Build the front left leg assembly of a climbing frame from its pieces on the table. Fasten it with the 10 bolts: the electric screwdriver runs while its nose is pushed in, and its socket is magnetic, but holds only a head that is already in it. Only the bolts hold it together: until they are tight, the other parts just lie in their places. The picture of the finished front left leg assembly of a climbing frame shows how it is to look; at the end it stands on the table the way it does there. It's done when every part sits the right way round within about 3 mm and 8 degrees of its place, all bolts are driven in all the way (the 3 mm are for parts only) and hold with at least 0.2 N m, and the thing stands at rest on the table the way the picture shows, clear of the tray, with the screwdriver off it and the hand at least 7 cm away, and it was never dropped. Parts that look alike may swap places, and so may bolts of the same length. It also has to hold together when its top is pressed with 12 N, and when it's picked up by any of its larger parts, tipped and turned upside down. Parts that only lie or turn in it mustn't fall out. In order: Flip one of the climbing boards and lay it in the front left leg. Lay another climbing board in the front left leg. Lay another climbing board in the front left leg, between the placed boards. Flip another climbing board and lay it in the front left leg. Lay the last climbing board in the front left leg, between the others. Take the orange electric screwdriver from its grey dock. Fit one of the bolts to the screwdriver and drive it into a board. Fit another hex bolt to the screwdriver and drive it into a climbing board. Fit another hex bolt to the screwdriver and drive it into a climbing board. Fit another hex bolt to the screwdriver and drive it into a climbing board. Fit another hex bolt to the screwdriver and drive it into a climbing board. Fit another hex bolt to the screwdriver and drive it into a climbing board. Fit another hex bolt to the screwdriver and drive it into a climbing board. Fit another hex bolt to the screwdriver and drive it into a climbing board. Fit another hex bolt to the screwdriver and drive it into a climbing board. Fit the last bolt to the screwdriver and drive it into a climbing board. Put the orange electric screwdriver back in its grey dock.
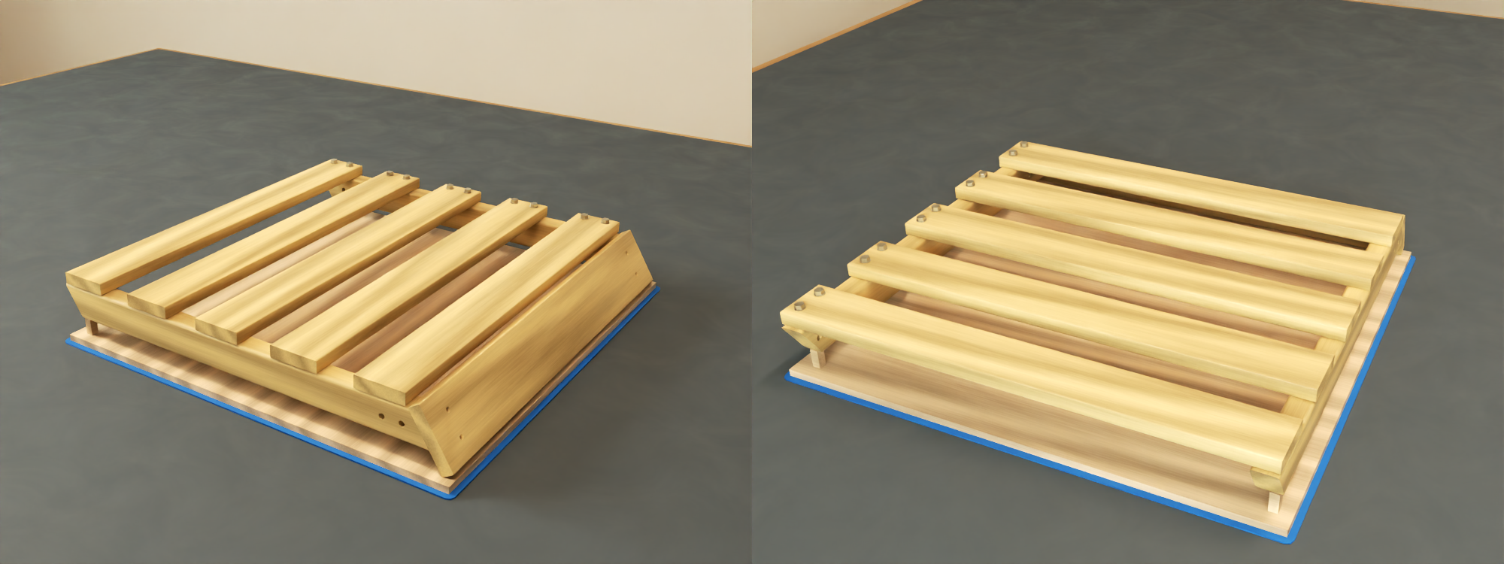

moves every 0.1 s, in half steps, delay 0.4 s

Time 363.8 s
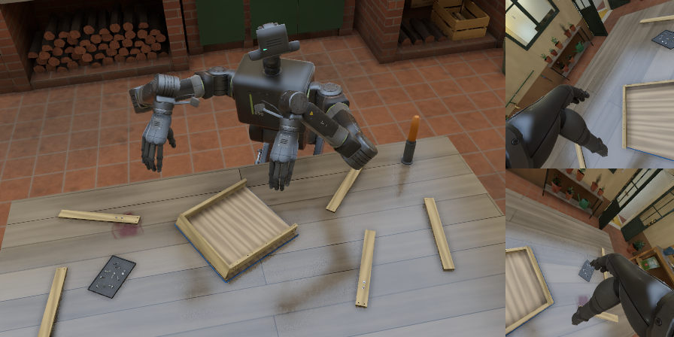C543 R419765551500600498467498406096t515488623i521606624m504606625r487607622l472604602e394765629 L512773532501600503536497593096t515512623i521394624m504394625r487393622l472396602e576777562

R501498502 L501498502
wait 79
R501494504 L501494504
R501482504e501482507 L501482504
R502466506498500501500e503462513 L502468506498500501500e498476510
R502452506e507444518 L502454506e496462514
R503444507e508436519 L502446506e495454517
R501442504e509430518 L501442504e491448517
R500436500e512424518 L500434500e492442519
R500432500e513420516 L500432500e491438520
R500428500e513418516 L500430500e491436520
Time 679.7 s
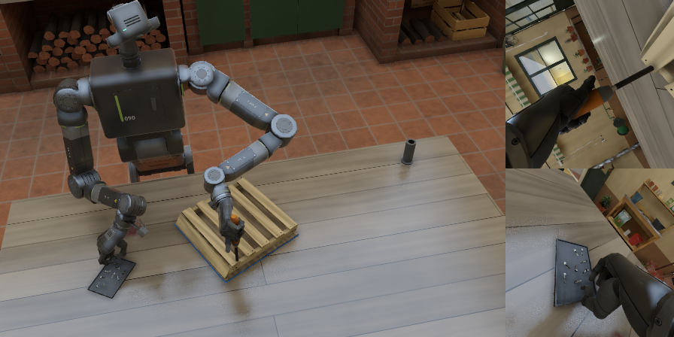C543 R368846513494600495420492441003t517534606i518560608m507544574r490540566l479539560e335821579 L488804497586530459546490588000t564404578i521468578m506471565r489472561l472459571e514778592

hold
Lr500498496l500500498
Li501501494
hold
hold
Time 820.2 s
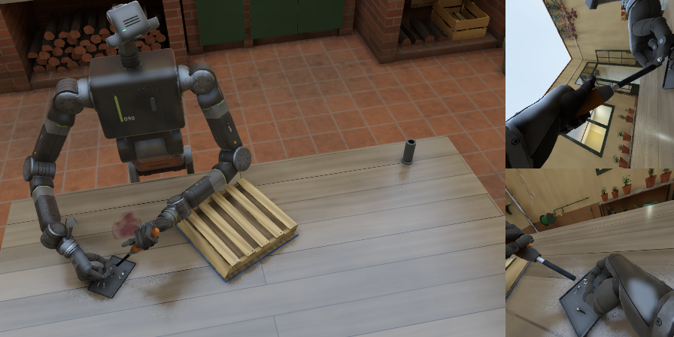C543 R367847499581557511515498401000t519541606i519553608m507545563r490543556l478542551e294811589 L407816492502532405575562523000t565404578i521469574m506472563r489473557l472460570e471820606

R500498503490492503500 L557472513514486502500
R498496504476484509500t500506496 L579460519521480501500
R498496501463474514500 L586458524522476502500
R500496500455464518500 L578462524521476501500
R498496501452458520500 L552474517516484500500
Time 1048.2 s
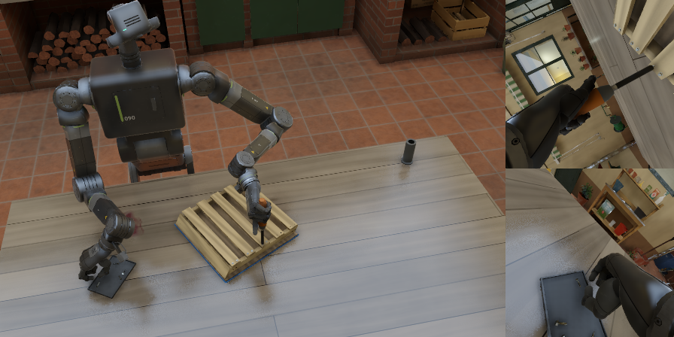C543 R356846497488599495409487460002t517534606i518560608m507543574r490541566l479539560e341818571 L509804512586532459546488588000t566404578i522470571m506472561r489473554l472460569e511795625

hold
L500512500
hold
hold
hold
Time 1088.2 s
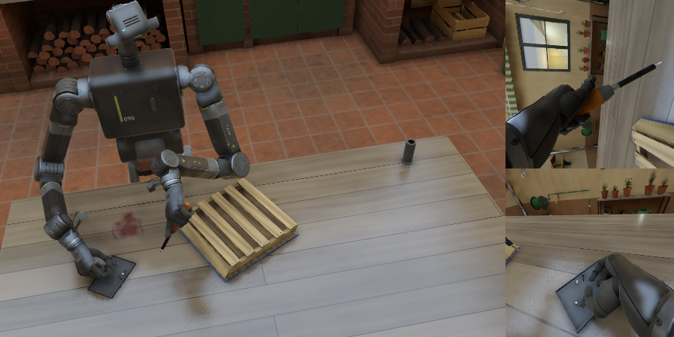C543 R366847501563577508517497402002t518534607i518560608m507543573r490540565l479539559e300815593 L447800506569567471531510595000t566404578i522470571m506472561r489473554l472461569e473811586

R498504520492492537500 L607484515504496479500
R500502513496494521500 L603484523505496481500
R499500506 L597484535505496481500e572462558
L597484545505496481500
R498500501500500500500 L598490552505496481500
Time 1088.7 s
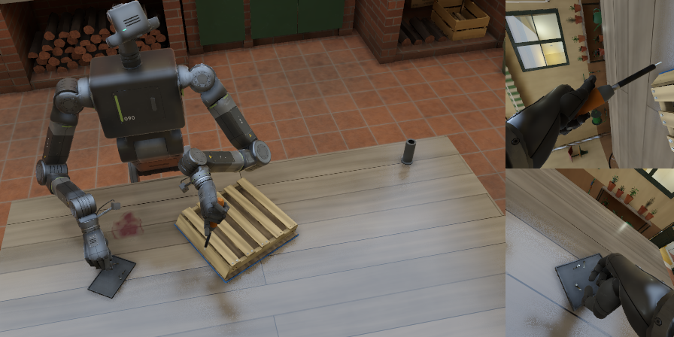C543 R365846508510599499526497403002t518534607i518560608m507544574r490540566l479539560e304816590 L477794506581553477528499596000t566404578i522470571m506472561r489473554l472461569e492804592

L599496554505498483500
L601504555503498488500
L592510551502498493500
L572522545502498496500
L549528532
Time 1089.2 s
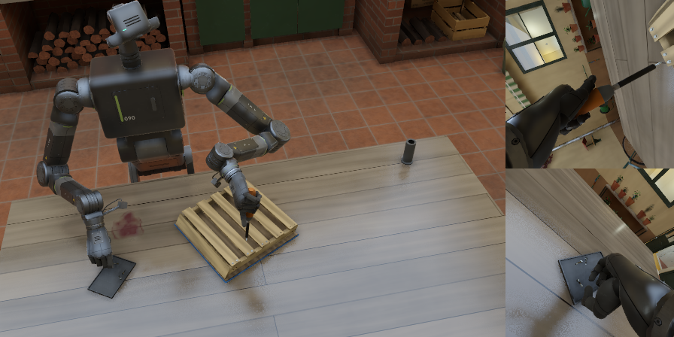C543 R365847509501600498529497404002t518534607i518560608m507544574r490540566l479539560e305817589 L503791515590539481524491597000t566404578i522470571m506472561r489473554l472461569e510794608

L525528518502500499500
L509518505
L499508498
L497502500
L497498500
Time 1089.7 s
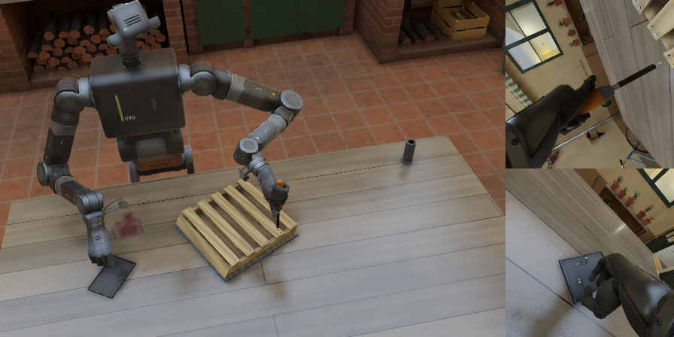C543 R365847509501600498528497404002t518534607i518560608m507544574r490540566l479539560e305817589 L525795527593532483522487597000t566404578i522470571m506472561r489473554l472461569e522778629

hold
hold
R499498498
hold
hold
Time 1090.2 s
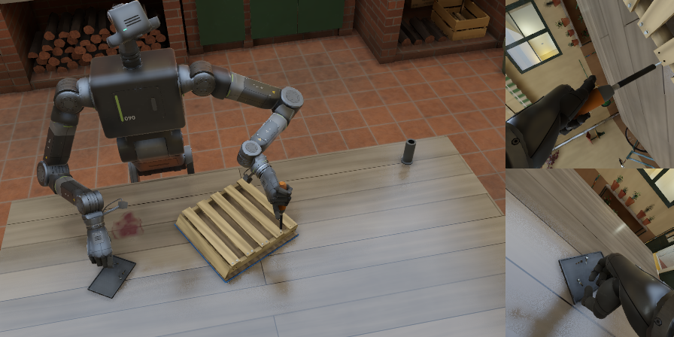C543 R365847509501600498528497404002t518534607i518560608m507544574r490540566l479539560e305817589 L526798528593532483522487597000t566404578i522470571m506472561r489473554l472461569e522778630

hold
hold
hold
hold
hold
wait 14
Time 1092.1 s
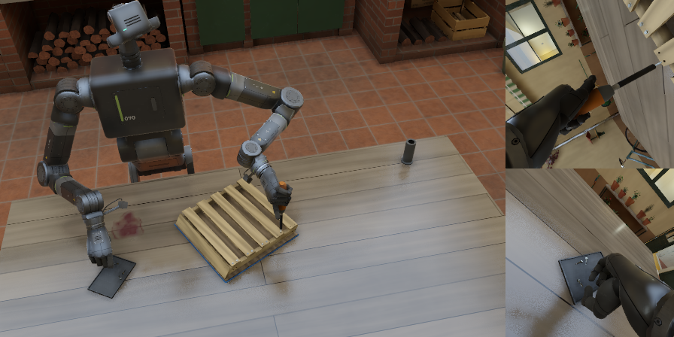C543 R365847509501600498528497404002t518534607i518560608m507544574r490540566l479539560e305817589 L526798528593532483522487597000t566404578i522470571m506472561r489473554l472461569e522778630

hold
hold
hold
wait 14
L499500498
hold
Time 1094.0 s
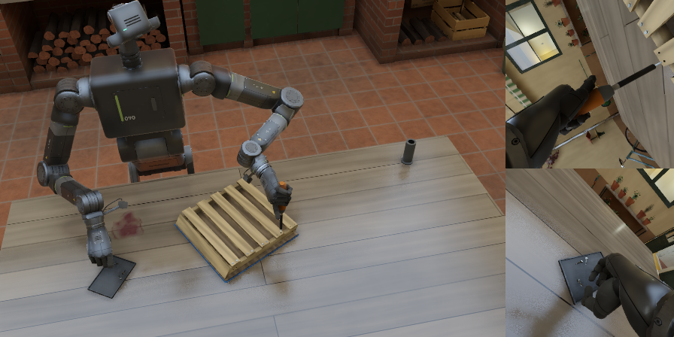C543 R365847509501600498528497404002t518534607i518560608m507544574r490540566l479539560e305817589 L526798528593532483522487597000t566404578i522470571m506472561r489473554l472461569e522778630

L499502498
L499504498
L499506498
L497506500
L497506500
L497496500
hold
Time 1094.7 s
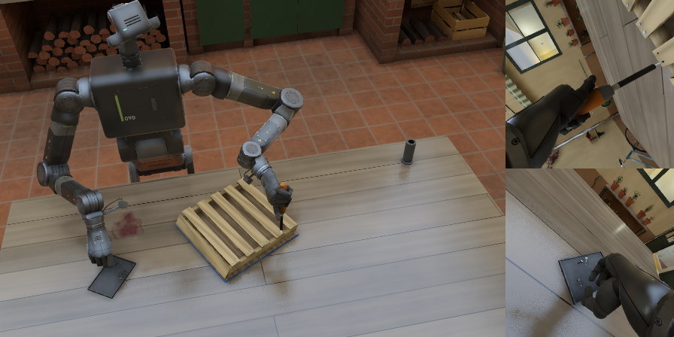C543 R365847509501600498528497404002t518534607i518560608m507544574r490540566l479539560e305817589 L526799528593532483522487597000t566404578i522470571m506472561r489473554l472461569e521778630

hold
hold
hold
hold
hold
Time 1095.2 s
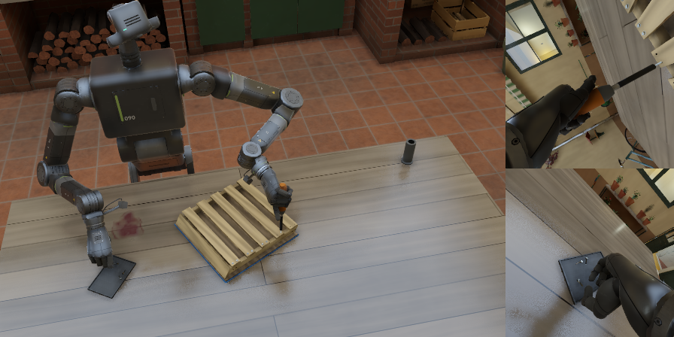C543 R365847509501600498528497404002t518534607i518560608m507544574r490540566l479539560e305817589 L526799528593532483522487597000t566404578i522470571m506472561r489473554l472461569e521778631

hold
hold
hold
hold
hold
hold
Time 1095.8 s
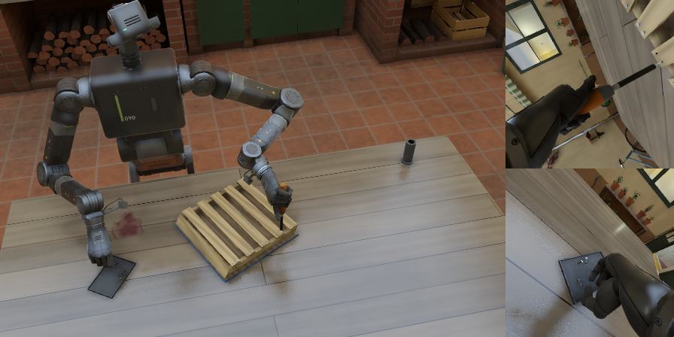C543 R365847509501600498528497404002t518534607i518560608m507544574r490540566l479539560e305817589 L526799528593532483522487597000t566404578i522470571m506472561r489473554l472461569e521778630

hold
hold
hold
hold
hold
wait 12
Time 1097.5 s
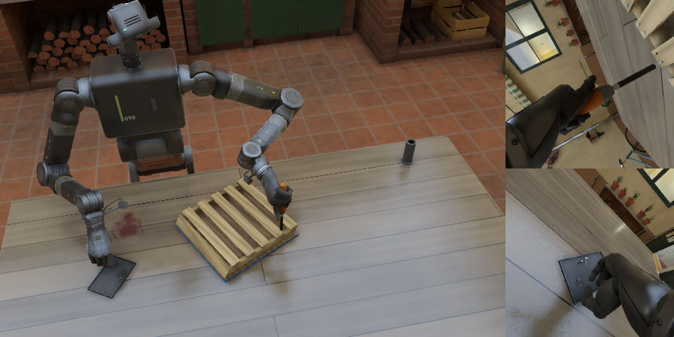C543 R365847509501600498528497404002t518534607i518560608m507544574r490540566l479539560e305817589 L526799528593532483522487597000t566404578i522470571m506472561r489473554l472461569e521778630

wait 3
L497498500
L494498502
L491500505
L495500504
L502500499
L505500496
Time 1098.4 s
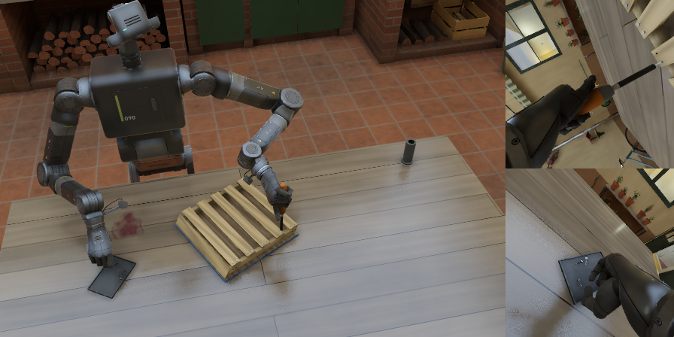C543 R365847509501600498528497404002t518534607i518560608m507544574r490540566l479539560e305817589 L526799528593532483522487597000t566404578i522470571m506472561r489473554l472461569e521778631

hold
L499498496
L495496497
L491496495
L490498498
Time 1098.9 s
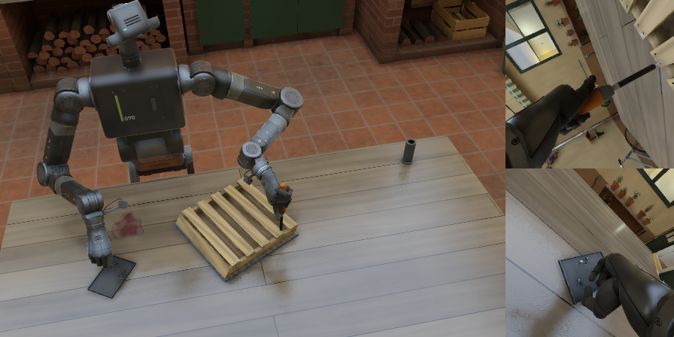C543 R365847509501600498528497404002t518534607i518560608m507544574r490540566l479539560e305817589 L527800528593532483522487597000t566404578i522470571m506472561r489473554l472461569e521778631

L494498502
L499498506
L501498507
L501500504
L500500500
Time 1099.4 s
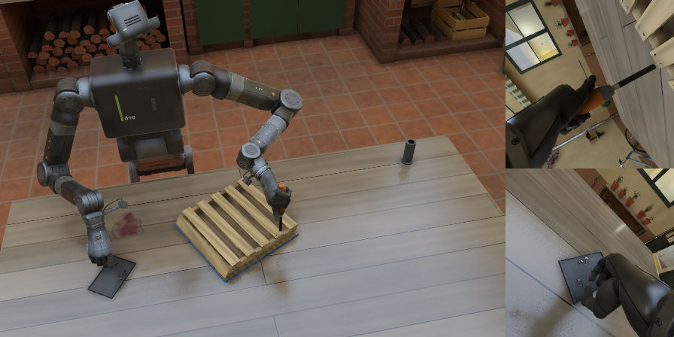C543 R365847509501600498528497404002t518534607i518560608m507544574r490540566l479539560e305817589 L526800527593532483522487597000t566404578i522470571m506472561r489473554l472461569e521779630

L501500494
L499498493
L499498493
L496498498
L496500501
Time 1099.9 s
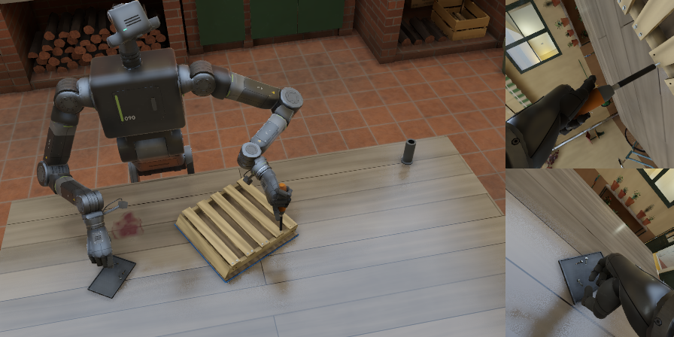C543 R365847509501600498528497404002t518534607i518560608m507544574r490540566l479539560e305817589 L526800528593532483522487597000t566404578i522470571m506472561r489473554l472461569e521778631

hold
hold
hold
hold
Le472550513
